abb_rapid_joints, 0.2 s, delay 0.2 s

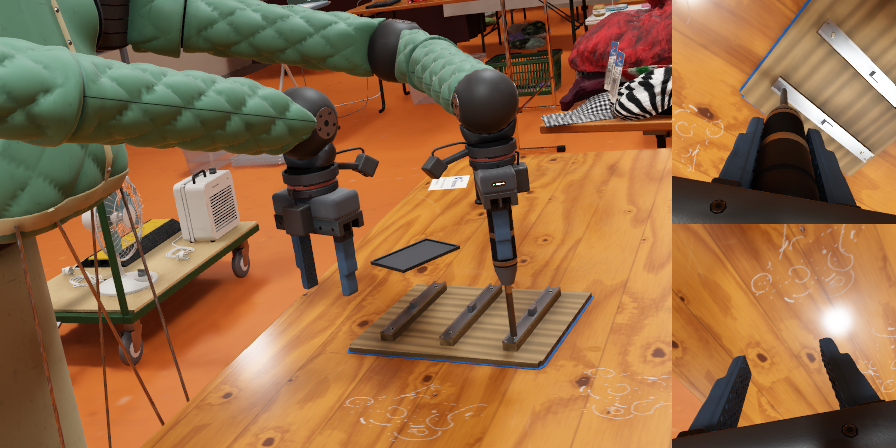R joints 96 48 -113 119 -96 71 1, 659 -192 201, 0 0 -100, 94 -34 0, 60. L joints 72 27 -82 89 73 -89 -98, 828 33 166, 0 1 -100, -34 94 1, 35. Torso joints 761. Camera 1190 -1274 635, -41 87 -29, 91 38 -15
T_ROB_R: MoveAbsJ [96.0,48.4,-113.1,118.8,-96.4,71.5,0.6], vmax, fine, tool0;
T_ROB_R: g_MoveTo 59.7;
T_ROB_L: MoveAbsJ [71.6,26.9,-81.9,89.2,73.1,-89.1,-98.5], vmax, fine, tool0;
T_ROB_L: g_MoveTo 34.8;
Set_torso [761.4];

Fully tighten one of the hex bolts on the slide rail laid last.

T_ROB_R: MoveAbsJ [95.9,48.3,-113.1,118.7,-96.3,71.5,0.5], vmax, fine, tool0;
T_ROB_L: MoveAbsJ [71.2,26.9,-82.0,89.1,72.8,-88.7,-98.5], vmax, fine, tool0;
T_ROB_L: g_MoveTo 0.0;
